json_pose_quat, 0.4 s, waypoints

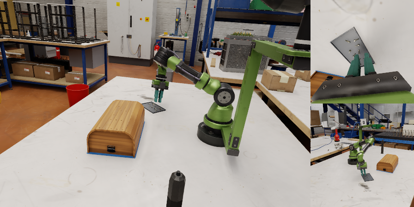R 326 -278 45, 5 24 -97, -87 -46 -16, 16. Camera 163 890 493, 14 -92 -37, -98 -18 7
{"arm": {"position": [0.326, -0.278, 0.045], "rotation": [0.119, -0.853, 0.507, 0.042], "gripper": 0.016}}

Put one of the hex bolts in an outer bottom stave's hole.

{"arm": {"position": [0.350, -0.274, 0.054], "rotation": [0.252, -0.709, 0.644, 0.137], "gripper": 0.013}}
